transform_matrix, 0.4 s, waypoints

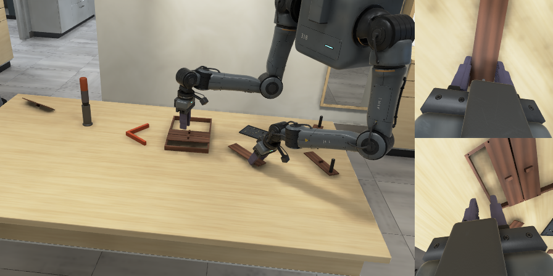R 440 -320 129, 0 0 -100, -70 -71 0, 26. L 193 -120 20, 10 -49 -87, -98 -21 0, 47. Base. Camera 1030 1065 893, -40 -78 -48, -90 42 6
right matrix: 0.712 -0.702 0.004 0.440 -0.702 -0.712 0.003 -0.320 0.001 -0.005 -1.000 0.129; gripper: 0.026
left matrix: 0.183 -0.978 0.103 0.193 -0.848 -0.210 -0.487 -0.120 0.498 0.002 -0.867 0.020; gripper: 0.047
base: 0.000 0.000 0.000

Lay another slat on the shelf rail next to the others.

left matrix: 0.183 -0.978 0.103 0.193 -0.848 -0.210 -0.487 -0.120 0.498 0.002 -0.867 0.058; gripper: 0.037
